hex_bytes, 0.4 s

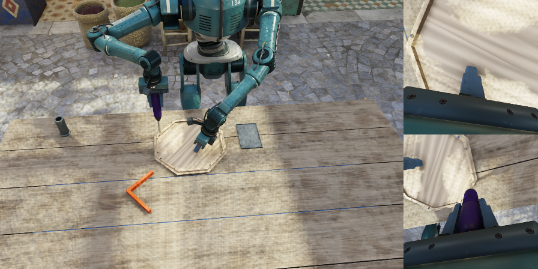R -183 866 943, 0 100 0, -100 0 -9, 33. L -18 1039 845, -37 93 -1, 39 17 91, 0. Base. Camera 1064, 0 75 67, 100 0 0

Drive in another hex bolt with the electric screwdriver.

80480C81C800800800FFF800800800800800800FFF800800800
